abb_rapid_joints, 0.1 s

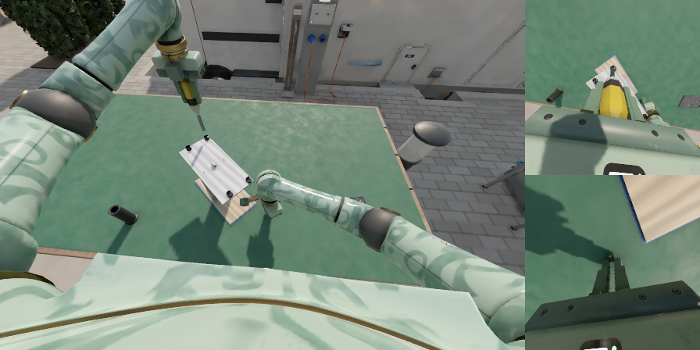R joints 43 6 -78 75 70 -99 -24, 370 9 22, 0 -1 -100, 85 53 0, 9. L joints 79 30 -54 67 121 -141 84, 578 267 359, 1 0 -100, 1 -100 0, 33. Torso joints 414. Base. Head 5 57. Camera 112 7 678, 54 5 -84, 9 -100 0
T_ROB_R: MoveAbsJ [42.7,5.6,-77.9,75.1,69.6,-98.5,-24.3], vmax, fine, tool0;
T_ROB_R: g_MoveTo 8.7;
T_ROB_L: MoveAbsJ [79.5,29.8,-54.4,66.9,121.1,-141.3,84.2], vmax, fine, tool0;
T_ROB_L: g_MoveTo 32.7;
Set_torso [414.0];
Set_base [0.0,0.0,0.0];
Set_head [5.4,56.8];

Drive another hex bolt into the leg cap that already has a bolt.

T_ROB_R: MoveAbsJ [42.5,5.8,-78.0,75.2,69.3,-98.2,-24.5], vmax, fine, tool0;
T_ROB_R: g_MoveTo 9.3;
T_ROB_L: MoveAbsJ [79.6,29.9,-54.5,67.0,121.3,-141.4,84.3], vmax, fine, tool0;
T_ROB_L: g_MoveTo 0.0;
Set_base [0.0,-0.1,0.0];
